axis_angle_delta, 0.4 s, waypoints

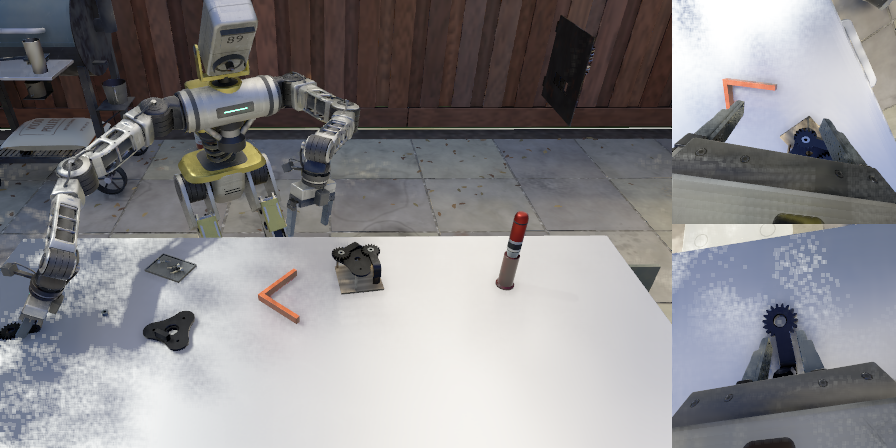R 433 -678 776, -20 -55 -81, -94 34 0, 35. L 562 5 904, 3 -18 -98, -21 96 -18, 105. Base. Camera 1546 -490 1685, -70 41 -58, 50 86 1

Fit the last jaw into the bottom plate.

right position: 0.0 0.0 0.1; gripper: 0.0
base: 0.0 0.0 0.0
